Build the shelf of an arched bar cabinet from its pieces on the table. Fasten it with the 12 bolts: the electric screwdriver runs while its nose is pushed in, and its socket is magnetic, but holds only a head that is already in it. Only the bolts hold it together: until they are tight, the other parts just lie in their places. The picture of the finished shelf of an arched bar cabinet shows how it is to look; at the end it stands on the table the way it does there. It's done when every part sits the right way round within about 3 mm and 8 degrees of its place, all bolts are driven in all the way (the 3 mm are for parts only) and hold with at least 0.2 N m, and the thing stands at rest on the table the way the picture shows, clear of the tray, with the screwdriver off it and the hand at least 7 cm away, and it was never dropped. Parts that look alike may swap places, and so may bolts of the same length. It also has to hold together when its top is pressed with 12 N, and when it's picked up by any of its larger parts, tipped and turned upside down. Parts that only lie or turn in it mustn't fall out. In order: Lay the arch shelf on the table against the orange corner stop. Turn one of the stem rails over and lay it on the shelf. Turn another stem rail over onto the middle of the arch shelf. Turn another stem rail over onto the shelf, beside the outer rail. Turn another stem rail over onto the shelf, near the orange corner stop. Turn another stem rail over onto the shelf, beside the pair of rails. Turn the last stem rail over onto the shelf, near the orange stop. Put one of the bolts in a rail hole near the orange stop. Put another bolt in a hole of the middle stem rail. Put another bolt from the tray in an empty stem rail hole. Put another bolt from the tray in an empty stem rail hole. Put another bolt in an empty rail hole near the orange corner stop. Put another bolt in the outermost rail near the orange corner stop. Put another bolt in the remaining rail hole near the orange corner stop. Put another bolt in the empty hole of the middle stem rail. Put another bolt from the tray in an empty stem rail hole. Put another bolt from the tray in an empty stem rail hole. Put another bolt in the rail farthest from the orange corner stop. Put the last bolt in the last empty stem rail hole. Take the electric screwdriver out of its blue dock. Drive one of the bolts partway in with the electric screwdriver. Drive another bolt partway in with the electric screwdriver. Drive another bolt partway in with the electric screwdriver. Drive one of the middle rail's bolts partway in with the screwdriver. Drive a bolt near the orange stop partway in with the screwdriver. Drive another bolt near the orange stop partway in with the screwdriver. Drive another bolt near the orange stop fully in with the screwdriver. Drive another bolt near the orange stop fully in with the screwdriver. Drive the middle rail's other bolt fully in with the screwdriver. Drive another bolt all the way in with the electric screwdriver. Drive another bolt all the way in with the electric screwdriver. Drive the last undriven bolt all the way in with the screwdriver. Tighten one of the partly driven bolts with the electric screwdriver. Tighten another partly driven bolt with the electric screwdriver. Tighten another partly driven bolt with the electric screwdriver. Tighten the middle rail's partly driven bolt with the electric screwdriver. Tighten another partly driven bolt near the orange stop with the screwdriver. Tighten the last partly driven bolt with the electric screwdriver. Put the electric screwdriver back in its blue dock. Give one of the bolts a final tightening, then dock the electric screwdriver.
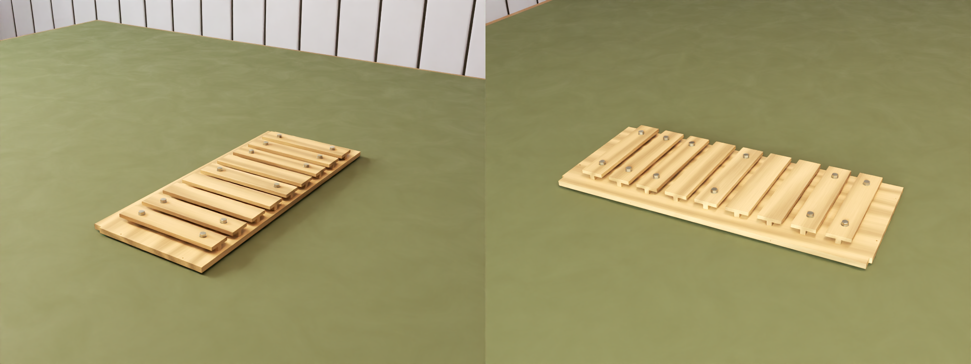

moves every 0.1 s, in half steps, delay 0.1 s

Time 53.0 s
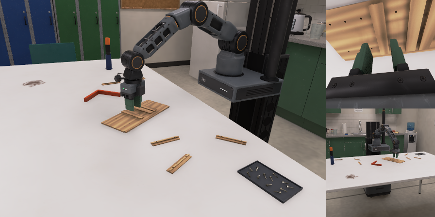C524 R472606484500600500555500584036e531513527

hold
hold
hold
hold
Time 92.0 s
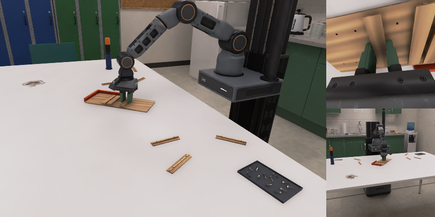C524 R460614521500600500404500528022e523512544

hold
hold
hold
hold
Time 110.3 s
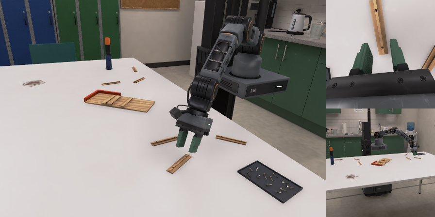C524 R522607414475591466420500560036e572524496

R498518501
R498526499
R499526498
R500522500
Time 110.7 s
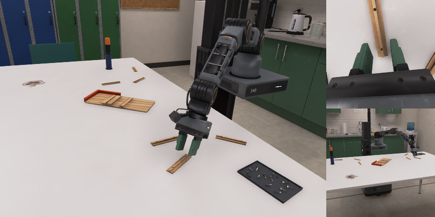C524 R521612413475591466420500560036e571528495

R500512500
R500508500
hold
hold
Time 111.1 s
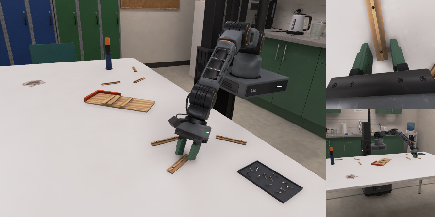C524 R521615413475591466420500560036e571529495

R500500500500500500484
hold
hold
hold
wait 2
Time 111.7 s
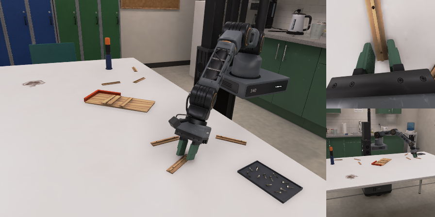C524 R521615413475591466420500560022e571529495

hold
R500500500500500500497
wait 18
R500498500
R500490500
R501480502
R501476502
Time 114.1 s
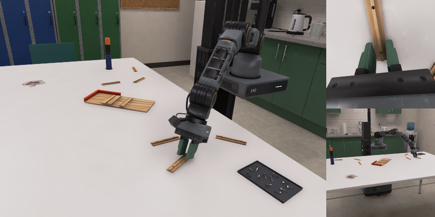C524 R521613413475591466420500560022e571528495

R500474500
R502480506501502496500
R507486515501508489500
R509484529500516481500
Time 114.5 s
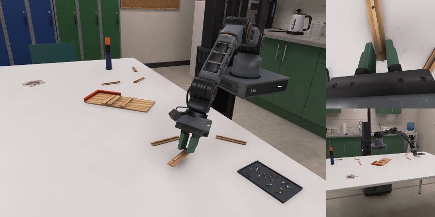C524 R522608415477592467422503562022e571524497

R513476542501524470500
R515468554502532460500
R513464563502538451500
R510464568501538449500
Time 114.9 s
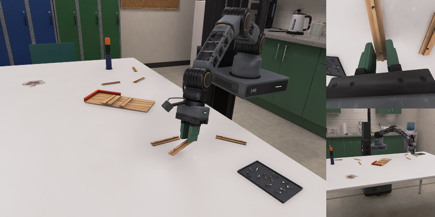C524 R525602426497596471442522578022e569514502

R506468567501538449500
R502472566503540447500
R500474567503540447500
R493474567501540449500
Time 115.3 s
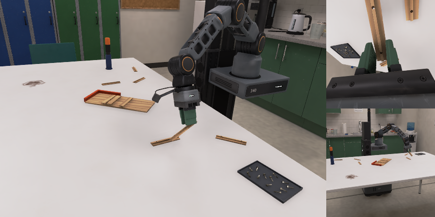C524 R526595440524592468478537590022e563508511

R490476568501540449500
R486478569503538447500
R482480570503538447500
R479486574501540449500
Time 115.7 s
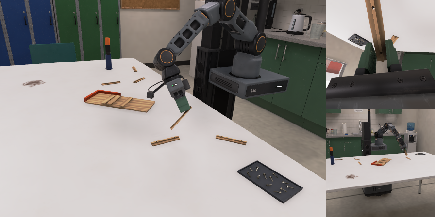C524 R522590455547578459520536591022e556506520

R477488574501540449500
R475490575501538449500
R473494575501538449500
R473496575502536451500
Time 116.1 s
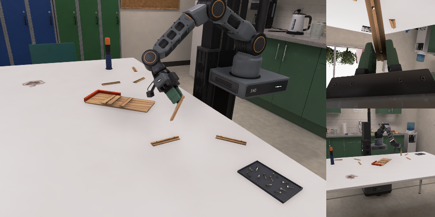C524 R517588472558558443557520579022e548508531

R474500573501532456500
R480510556502526466500
R486518538501518477500
R493522519500508487500
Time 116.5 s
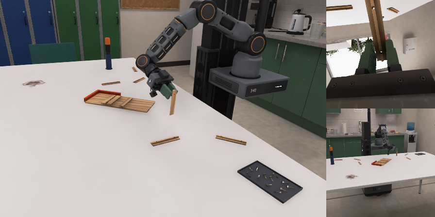C524 R512590484559543432575502566022e542512539

R496522507
R500514500
hold
hold
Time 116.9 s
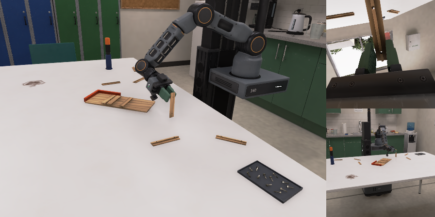C524 R512593485560542431575500566022e541514539

R500500500
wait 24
R499504498
R501508498502500501500
R502510499
R502508499
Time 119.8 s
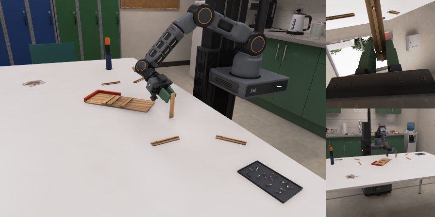C524 R512594485559543432575500566022e541515539

R500506500
R500504500
hold
R500502500
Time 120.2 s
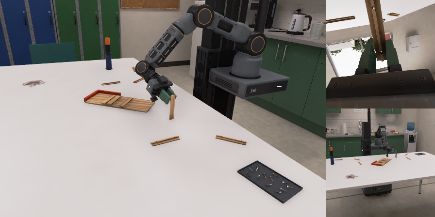C524 R512595485559543432575500566022e541515539

R500504500
R500504500
R500500500
hold
hold
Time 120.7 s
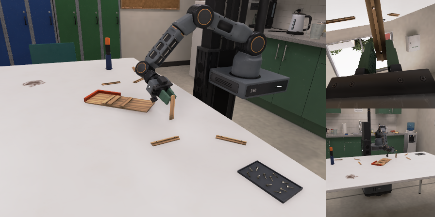C524 R512595485559543432575500566022e541516539

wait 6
R500500500500500500520
hold
hold
hold
hold
hold
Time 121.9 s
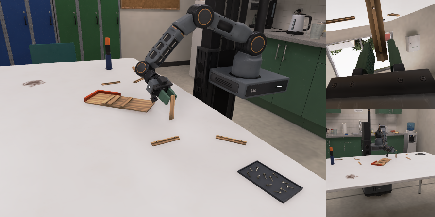C524 R512595485559543432575500566037e541515539

hold
hold
hold
R500498500503500503500
R500498500509500508500
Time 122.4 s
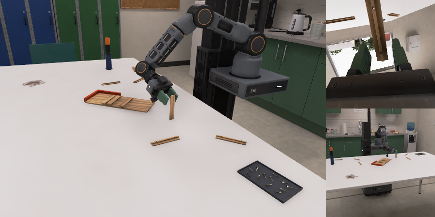C524 R512595485559544432575500566042e541515539

R500496500517500516500
R500492500526500523500
R502488499537500533500
R503488497543500537500
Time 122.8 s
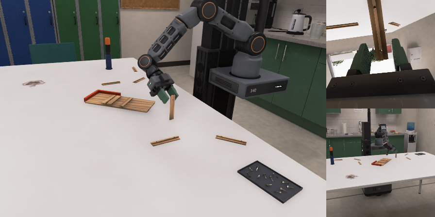C524 R512594485550565443575500566042e547505537

R503490497546500540500
R503492497546500540500
R505492494546500540500
R506494494548500540500
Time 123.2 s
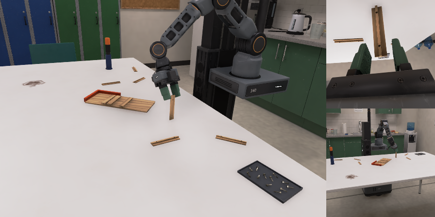C524 R513592484525592470576500566042e558494532

R508498491548500540500
R508500491546500540500
R508502491546500540500
R506504494548500540500
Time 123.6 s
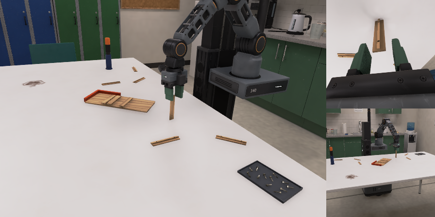C524 R514592482496600504576500566042e567490525

R506508494548500540500
R505510494546500540500
R503510497543500539500
R501510498540500534500
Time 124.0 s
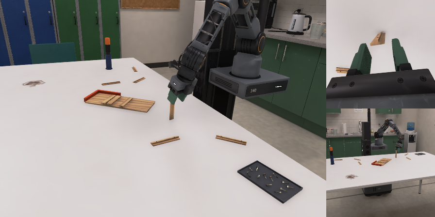C524 R516594481468588536575501566042e572495514

R501508498531500526500
R502506499520500519500
R502504499511500509500
R500502500
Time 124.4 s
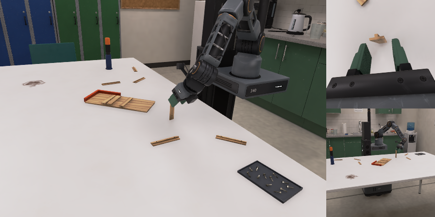C524 R516595481456575550575500566042e573501508

hold
hold
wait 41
R499500502
R497498503
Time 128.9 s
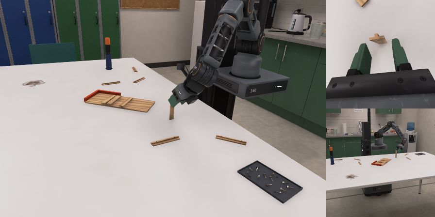C524 R516595481456575550575500566042e573501508

R496498501
R496498501
R498500501
hold
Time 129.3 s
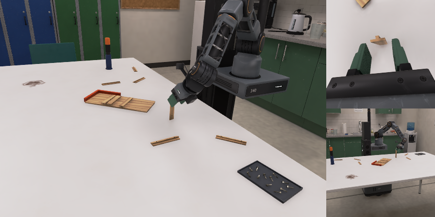C524 R515595481456575550575500566042e573501508

R500500500500500500478
hold
hold
hold
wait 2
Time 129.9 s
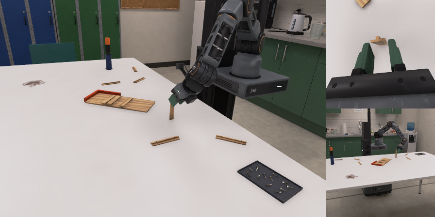C524 R515595481456575550575500566022e573501508

hold
hold
R500500500500500500497
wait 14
R500490500
R500480500
R500474500
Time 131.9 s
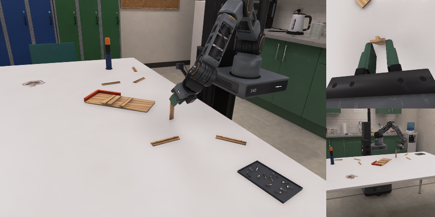C524 R515594481456575550575500566022e573500509

R500474500
R497480503498504499500
R492486507492508494500
R484486515484514488500
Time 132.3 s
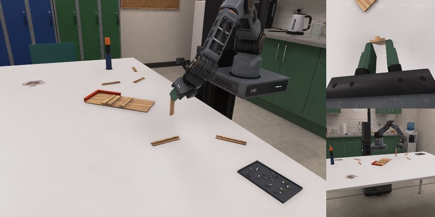C524 R514589482458576550577500564022e573497511

R477480526476520482500
R467478535468524476500
R460482540461530474500
R457492543455532476500
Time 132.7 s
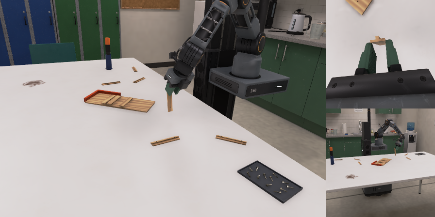C524 R508585488477590538586500551022e568492521

R457502545454532479500
R458510546452532481500
R455514545451532484500
R456518547450532486500
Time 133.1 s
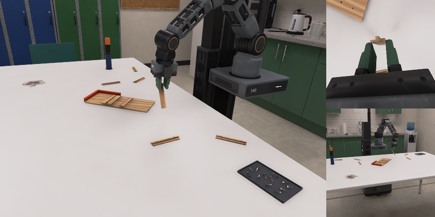C524 R499586497498600506596500529022e560491533

R456522549449532491500
R456526549448532495500
R456530549449532497500
R457534551448532499500
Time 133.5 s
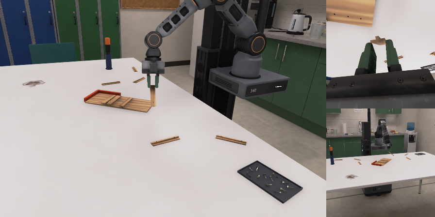C524 R489591508501595468600500505022e553494546

R455534551449532503500
R460534548451530505500
R465534544456528507500
R473534535469522507500
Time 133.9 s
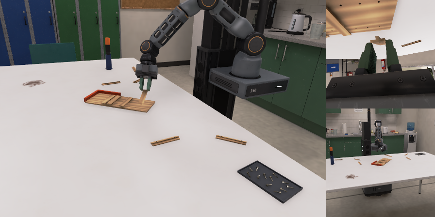C524 R480598519488577437598500482022e545501557

R482532524479514506500
R491526511489508504500
R497520503
R500512500
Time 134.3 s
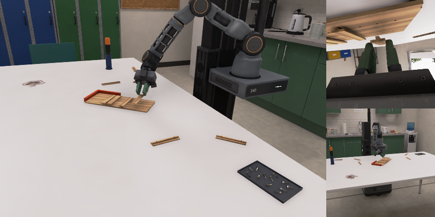C524 R476604523479567429596500472022e541506560

hold
hold
hold
hold
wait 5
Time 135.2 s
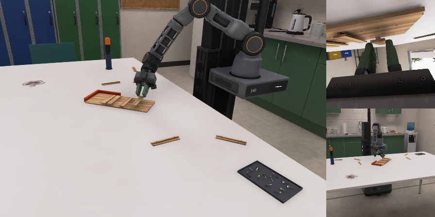C524 R476606523479567429596500472022e541507560

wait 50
R500502500498500501500
R502504501
R502510501
R502514501498500501500
R502516499
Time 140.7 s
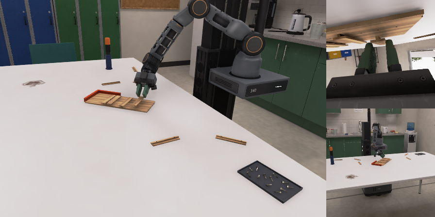C524 R477607523479566428596500472022e540508561

R502512499
R500508500
hold
hold
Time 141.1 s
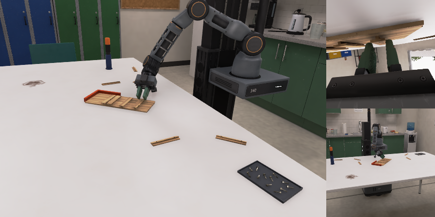C524 R477609524479566428596500472022e540510561

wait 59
R500502500500500500505
hold
hold
hold
hold
hold
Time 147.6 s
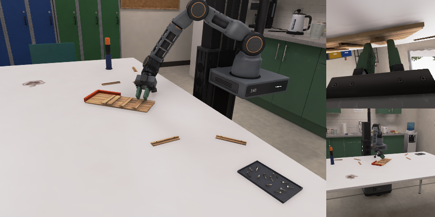C524 R477610524479566428596500472027e539510561

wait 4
R500496500
R500490500
R500486500
R501484502
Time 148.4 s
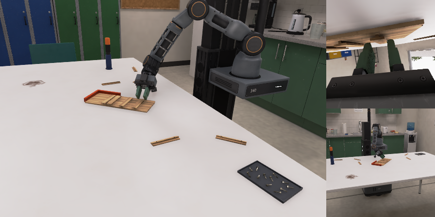C524 R477608524479566428596500472027e540509561

R501486502
R500492500
hold
hold
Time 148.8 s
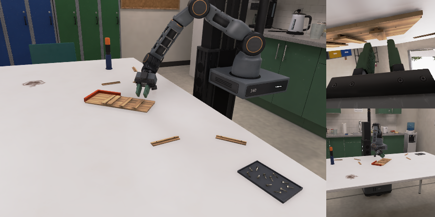C524 R477606524479566428596500472027e541507561

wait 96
R501500498501498502500
R505498494502494506500
R509494489504484511500
R516490483507472517500
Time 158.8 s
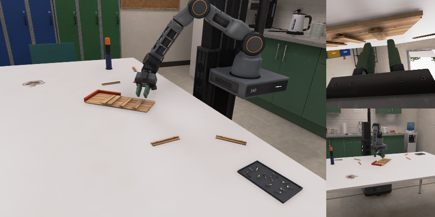C524 R477606523480566427597503476027e541507560

R521488475509462522500
R528486468509454529500
R531484465510450532509
R531484463510448532500
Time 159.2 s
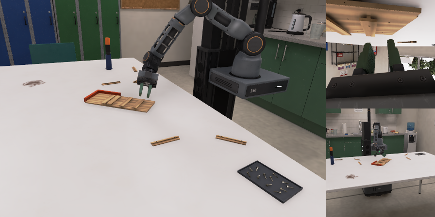C524 R483603517489568427597523506027e543504557

R530488461507448531500
R529492460506448532500
R529492460506446532500
R531494459504446532500
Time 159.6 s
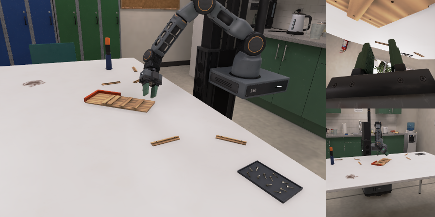C524 R489601508500571429579544544036e545502552

R533498458504446532500
R535500458503448530500
R535500458501446529500
R535500456499446530500
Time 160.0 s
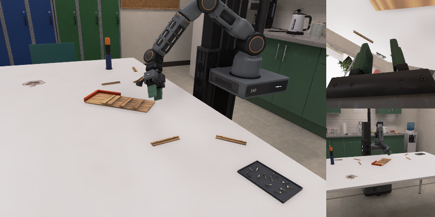C524 R497600499511574433543557570036e547501546

R535502456499446530500
R538500455497446530500
R539500457496446528500
R541500456496446528500
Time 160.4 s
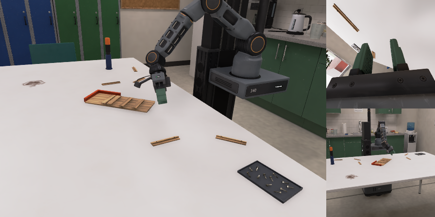C524 R505600490520576439497563577036e549500539

R543500455494444529500
R543500457494444527500
R544502459494446527500
R544502459493446525500
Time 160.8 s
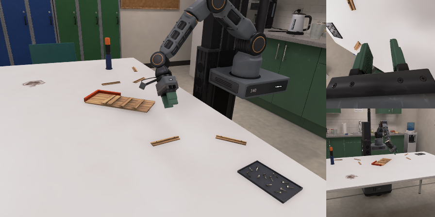C524 R514601480528579446453561564036e553499533

R546502459493444525500
R546502459491444524500
R546500461491444524500
R547500463491442524500
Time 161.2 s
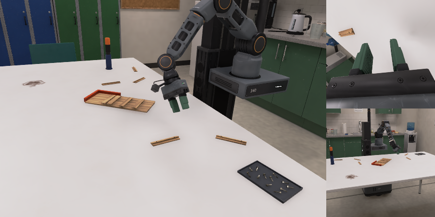C524 R524601471534582454421551533036e557499526

R547502463488442522500
R547504463487444521500
R548504464489444520500
R548504466489442520500
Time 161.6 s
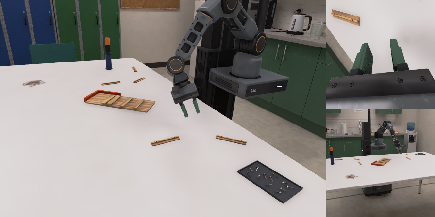C524 R535602463538585462408537492036e562499520

R549504468487442519500
R549504468487444519500
R548506471487444519500
R548506471486442517500
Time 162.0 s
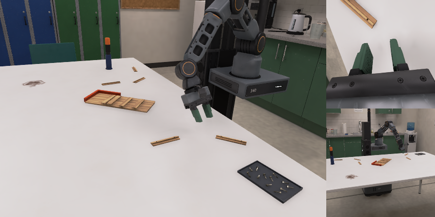C524 R545603456539588471416521449036e567499514

R546506473488442514500
R544506474488444514500
R539506478487450512500
R532506482490458509500
